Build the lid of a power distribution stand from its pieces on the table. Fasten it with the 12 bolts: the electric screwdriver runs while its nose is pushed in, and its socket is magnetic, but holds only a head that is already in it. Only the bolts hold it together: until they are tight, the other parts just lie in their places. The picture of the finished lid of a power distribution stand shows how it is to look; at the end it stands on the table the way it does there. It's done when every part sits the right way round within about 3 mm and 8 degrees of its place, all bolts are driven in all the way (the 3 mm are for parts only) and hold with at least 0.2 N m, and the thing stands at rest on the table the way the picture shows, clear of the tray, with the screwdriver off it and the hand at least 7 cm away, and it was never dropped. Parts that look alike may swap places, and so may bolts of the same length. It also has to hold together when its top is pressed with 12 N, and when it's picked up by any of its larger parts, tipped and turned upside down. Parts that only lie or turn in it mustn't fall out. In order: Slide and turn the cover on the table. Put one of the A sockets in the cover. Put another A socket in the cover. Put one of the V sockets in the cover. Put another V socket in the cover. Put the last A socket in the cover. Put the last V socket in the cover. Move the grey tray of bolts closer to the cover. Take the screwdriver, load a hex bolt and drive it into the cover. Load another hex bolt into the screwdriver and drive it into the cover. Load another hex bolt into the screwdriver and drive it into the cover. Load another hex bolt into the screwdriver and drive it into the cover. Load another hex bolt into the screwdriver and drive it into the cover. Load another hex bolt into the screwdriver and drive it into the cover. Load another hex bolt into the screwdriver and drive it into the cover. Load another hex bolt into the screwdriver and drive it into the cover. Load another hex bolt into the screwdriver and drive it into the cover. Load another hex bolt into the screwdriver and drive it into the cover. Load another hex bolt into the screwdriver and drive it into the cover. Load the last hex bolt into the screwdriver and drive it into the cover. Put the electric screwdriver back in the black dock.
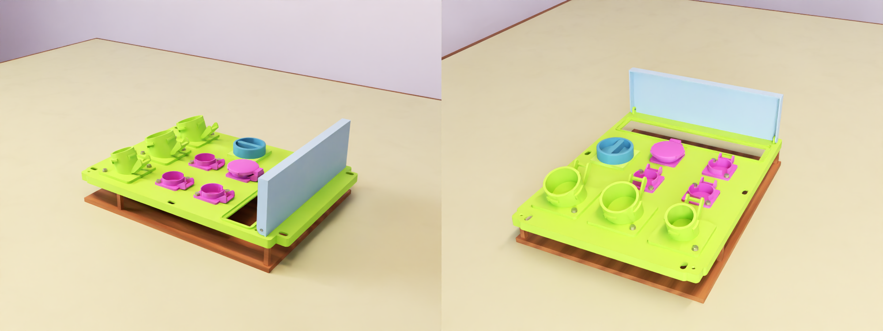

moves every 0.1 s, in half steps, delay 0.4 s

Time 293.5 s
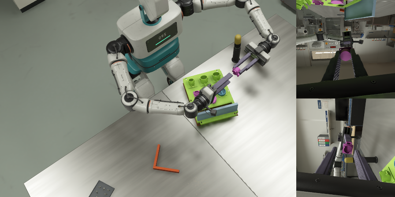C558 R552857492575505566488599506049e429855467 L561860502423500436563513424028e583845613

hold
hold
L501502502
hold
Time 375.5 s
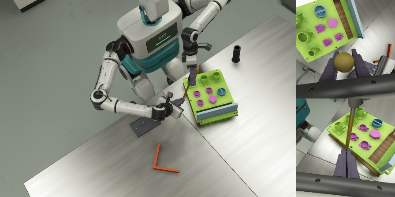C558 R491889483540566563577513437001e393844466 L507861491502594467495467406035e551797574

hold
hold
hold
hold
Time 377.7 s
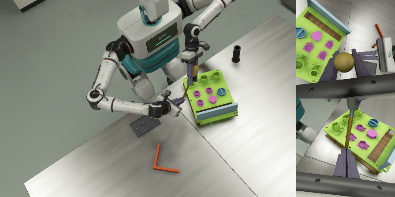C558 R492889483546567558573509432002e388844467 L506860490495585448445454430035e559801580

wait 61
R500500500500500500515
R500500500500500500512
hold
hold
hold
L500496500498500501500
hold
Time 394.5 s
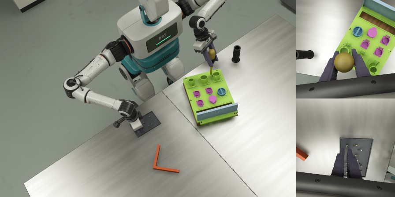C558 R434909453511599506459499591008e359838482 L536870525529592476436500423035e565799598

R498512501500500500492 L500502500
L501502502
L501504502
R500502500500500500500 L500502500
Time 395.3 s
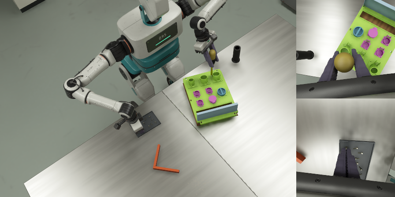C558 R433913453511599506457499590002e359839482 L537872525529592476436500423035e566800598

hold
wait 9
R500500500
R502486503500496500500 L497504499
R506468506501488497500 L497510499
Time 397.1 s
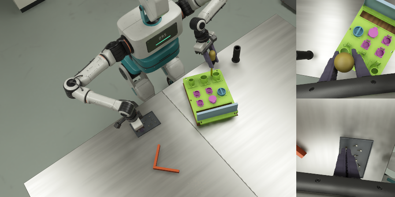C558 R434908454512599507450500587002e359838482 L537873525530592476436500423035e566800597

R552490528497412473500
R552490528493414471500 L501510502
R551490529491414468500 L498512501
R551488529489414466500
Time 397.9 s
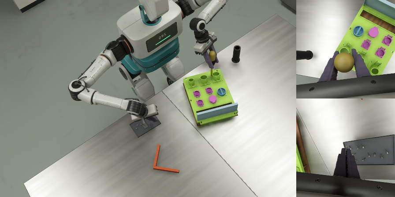C558 R455902465527593524407532482002e367836477 L537874525530592475436500423035e566800597

R549490527480422456500 L503508498
R548488525479422454500
R549488527478424452500e524510489 L501510502
R551490526477426451500 Le499500503
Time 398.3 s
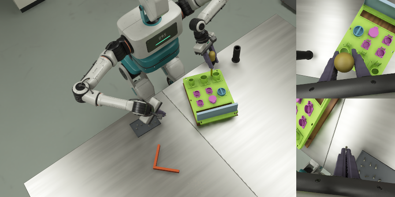C558 R465900470534588533441547434002e372837474 L537874525530592476436501423035e566801596

R550488524474430447500 L498508501
R546488522475436452500
R539490519478446457500 L500510500
R529484514486466471500
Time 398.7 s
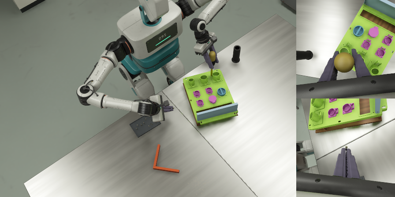C558 R476898476541581542506543410002e377839471 L537874525529593476436500423035e566801597

R519480511493484486500
R512484507
hold
hold
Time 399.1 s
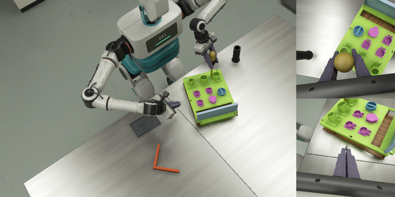C558 R487895481548573550562512422002e382843469 L537874525529592476436500423035e566801597

L499508503
hold
hold
L500510500
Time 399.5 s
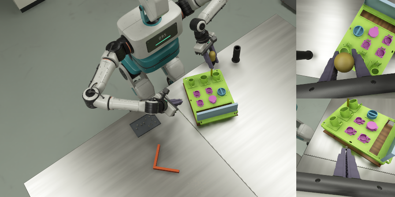C558 R489892483548572550565508425002e383842468 L537874525529592476436500423035e566801597

hold
hold
L498508501
hold
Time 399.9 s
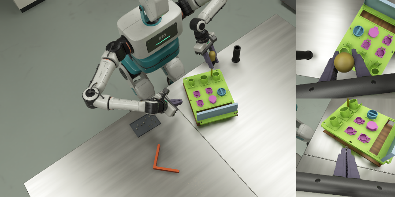C558 R489892483548572550565509425002e383842468 L537874525530592475436500423035e566801597

hold
hold
hold
hold
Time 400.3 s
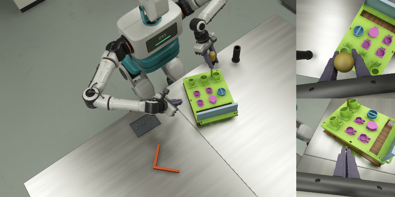C558 R489892483548572550565509425002e383842468 L537875525530592475436500423035e566801597

L500508500
hold
hold
hold
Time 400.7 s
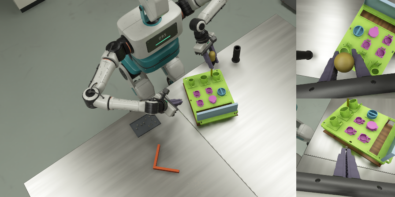C558 R488892483548572550565509425002e383842468 L537875525530592475436500423035e566801597

hold
hold
hold
L498500501500496500500
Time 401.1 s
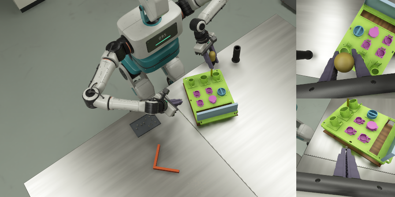C558 R488892483548572550565509425002e383842468 L537875525530592476436500423035e566801597

L499492503500492500500
L501494502
L500492500499496503500
L500488500
L498486501
hold
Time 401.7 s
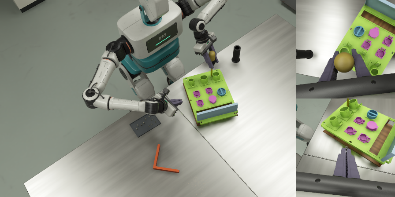C558 R489892482548572550565509425002e383842468 L537874525531592476438500421035e565800596

hold
hold
hold
hold
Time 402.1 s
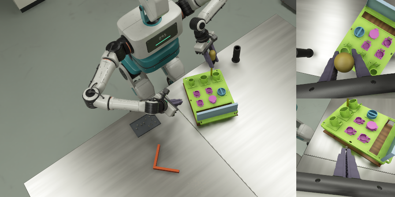C558 R489892483548572550565509425002e383842468 L537873525530593477439500420035e565800597

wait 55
L499494498
L497476499
L494458499
L489456491497504502500
L480464477494510506500
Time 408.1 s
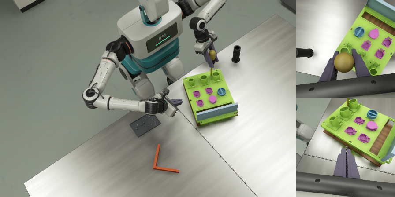C558 R489892483548572550565509425002e383842468 L537872525530593477439500420035e565800597

L469476461490516514500
L456484448486520519500e508510494
L450484440482524519500
L446482437479524519500
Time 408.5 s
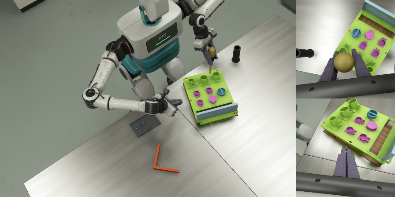C558 R489892483548572550565509425002e383842468 L535865523528593475438497422035e564798598

L447484439479524519500
L447486439479524519500e511520483
L446486437478524517500
L446488437477522516500
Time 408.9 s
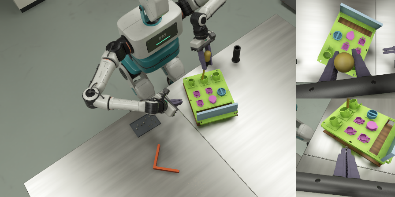C558 R489892483548572550565509425002e383842468 L525861512511592461427481434035e565800596

L452492446478520514500
L461496456482516512500
L471506471488510508500
L480516484e498504489
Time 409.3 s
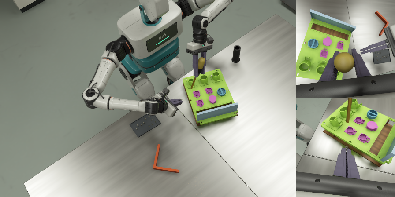C558 R489892483548572550565509425002e383842468 L513858498490585448421461452035e568805592

L488512493498502501500
hold
hold
hold
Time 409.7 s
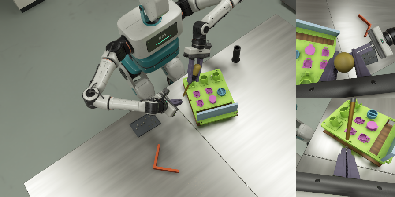C558 R489892483548572550565509425002e383842468 L506858490479578440420451465035e569810587

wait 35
R501496502498500501500
R501488504494498502500
R502484506492498503500
R503486505
R504490502
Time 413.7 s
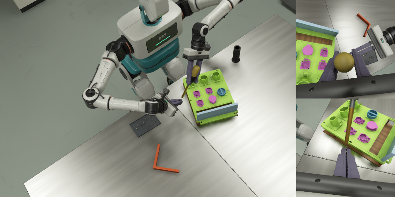C558 R489892482548572550565509425002e383842468 L504860489478577440420451466035e569810586

R503494501
R503494501503494501500
R501496502508486504500
R501496502512480507500 L500502500500500500500
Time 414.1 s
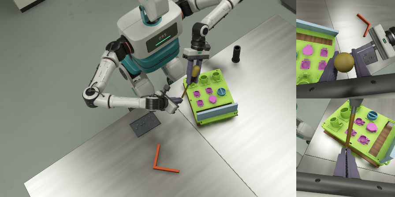C558 R489889483547575547566507425002e384840468 L504860489478577440420451466035e569810586

R500496500512476507500
R501496502
R502498503496506498500
R501498502494514494500
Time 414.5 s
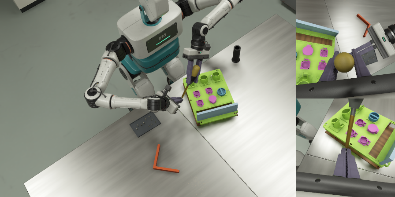C558 R489888484543574552569510429002e388840467 L504859489478577440420451466035e569810586

R500496500497510495500
hold
hold
hold
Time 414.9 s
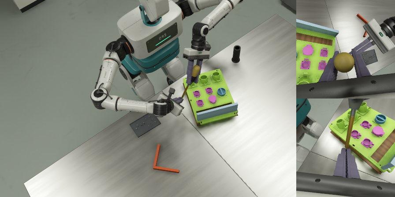C558 R490888484535573559576515437002e393841466 L505860489478577440420450466035e569810586

hold
hold
hold
hold
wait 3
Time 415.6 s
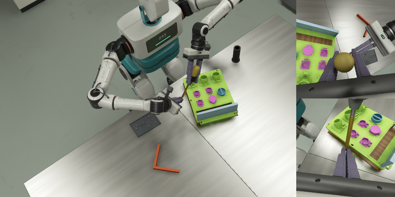C558 R490888484540574555572512432002e390841466 L505860489478577440420450466035e569810586

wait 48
R501500502500500500514
R501500502500500500512
hold
hold
hold
R493494493 L509490506500498500500
R486484483499498498500 L519482514502496499500
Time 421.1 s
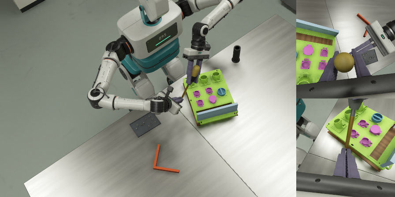C558 R490888484540574554572512432012e390841466 L504860489478577440420451465035e569810586

R474488479489488495500 L536484524508494494500
R459504475477476491500 L553496532515488490500
R440516471464460486500e465494512 L563506537518484488500
R425524466454448485500 L568508544521482484500e494480523
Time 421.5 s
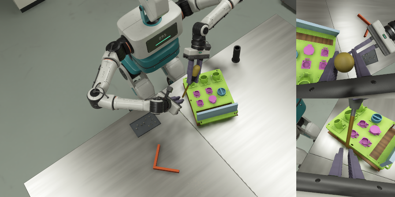C558 R489887483540574555572512432014e390840466 L506859490479577440420451465035e569810587

R419530465451442485500 L569508545519480482500
R416532465452436486500 L569504545519480482500
R415532463454434492500 L569508545519480482500
R415528463456434496500 L569508545518480483500e494484516
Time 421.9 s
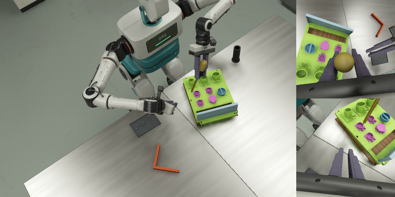C558 R478888477535581547586492450014e385840468 L518859497491585448421462452035e570809591

R415528463458432499500 L570510544517480482500
R416530460461430502500 L569510543516480480500
R416530460463428506500 L561514537512482482500
R417528462465428509500 L546520529510486486500
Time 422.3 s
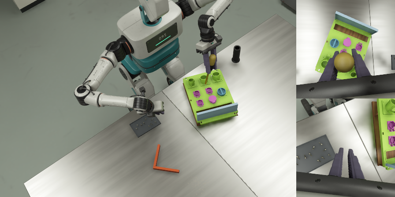C558 R460895469524592529597474501014e373841472 L533861507509591461425480436035e569805595

R427526467469436511500 L527526518506492491500
R441524472476448511495 L510534508503496498500e502504499
R462526482486466507500 L502526503
R483528492493484504500
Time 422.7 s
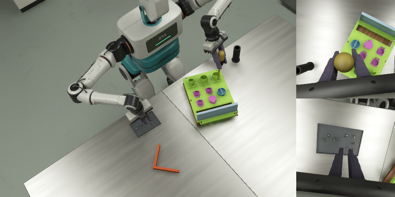C558 R441902460512599511581484557014e363843478 L547864516526593472434496425035e568803598

R494522499
hold
hold
hold
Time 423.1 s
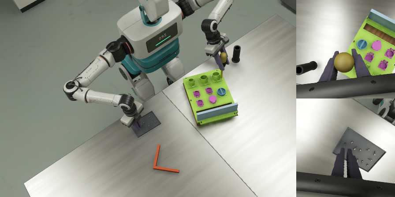C558 R430908455505600498558499582008e357845483 L550870518529593475436500423035e569804598

hold
hold
hold
hold
hold
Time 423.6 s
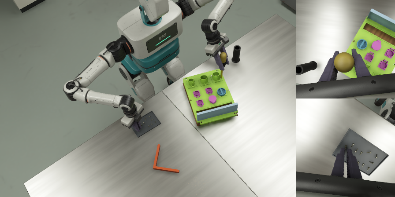C558 R430910455504600498557500582008e356846484 L550870518529593475436500423035e569804598

hold
hold
hold
hold
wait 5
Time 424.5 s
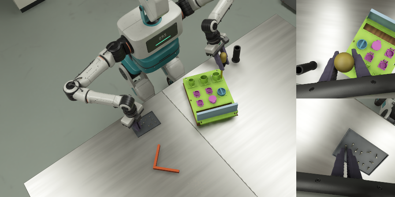C558 R430910455504600498557499582008e356846484 L550870518529593475436500423035e569804598

hold
hold
hold
hold
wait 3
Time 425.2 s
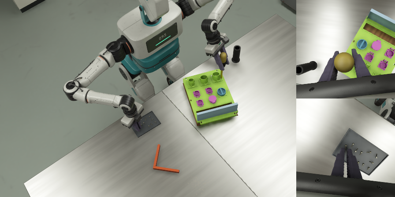C558 R430910455504600498557499582008e356846484 L550870518529593475436500423035e569804598

hold
hold
hold
hold
hold
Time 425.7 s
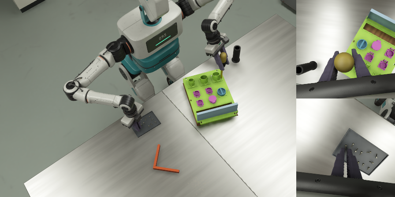C558 R430910455504600498557499582008e356846484 L550870518529593475436500423035e569804598

hold
hold
hold
hold
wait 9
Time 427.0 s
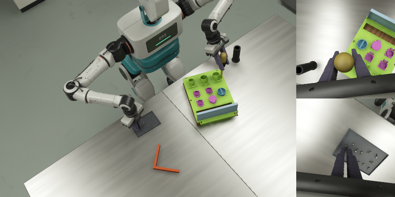C558 R430910455504600498557499582008e356846484 L550870518529593475436500423035e569804598

hold
hold
hold
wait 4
R500502500 L500500500
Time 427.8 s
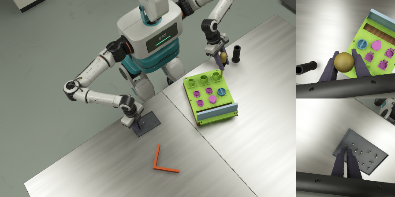C558 R430910455504600498557499582008e356846484 L550870518529593475436500423035e569804598

R499508498500502500500
R498516497500504500500 L498502501
R499516498 L498502501
R498514501500502500492 L498502501
L500502500
L500504500
L500504500
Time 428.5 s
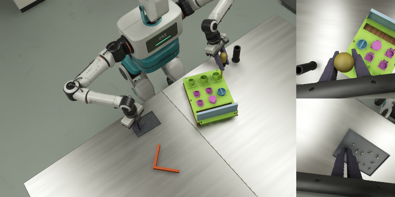C558 R430911455504600498558499582008e356846484 L550870518529593475436500423035e569804598

L498502501
hold
hold
hold
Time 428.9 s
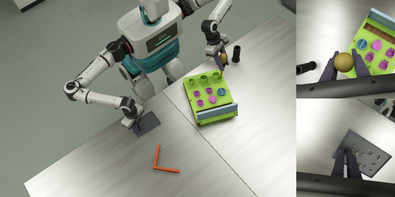C558 R429913455504600498559500581005e356846484 L549872518529593475436500423035e569805598

hold
hold
hold
hold
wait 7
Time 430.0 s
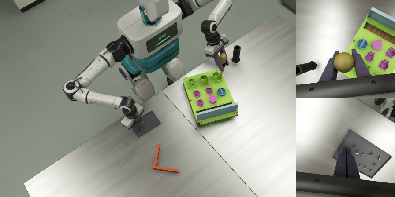C558 R429913455504600498559500581002e356846484 L549872518529592475436500423035e569805598

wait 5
R503492501 L500502500
R507474503501504497500 L500508500
R520464508506518494500 L500512500
R538468518515534490500 L498514501
R557474527523550487500e524486482 L500516500
R570478533530562484500
R577482535536568486500 L501512502
R579484539541568489500 L502512503
